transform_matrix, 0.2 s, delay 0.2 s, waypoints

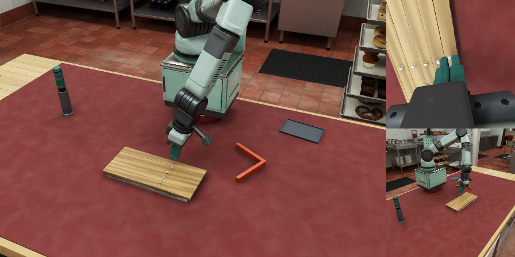R 358 49 62, -1 -27 -96, -100 1 1, 6. Camera 1157 458 811, -74 -32 -59, -39 92 -1
matrix: -0.011 -1.000 -0.010 0.358 -0.963 0.013 -0.271 0.049 0.271 0.007 -0.963 0.062; gripper: 0.006

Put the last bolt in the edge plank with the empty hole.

matrix: -0.010 -1.000 -0.010 0.358 -0.963 0.013 -0.270 0.056 0.271 0.007 -0.963 0.051; gripper: 0.000
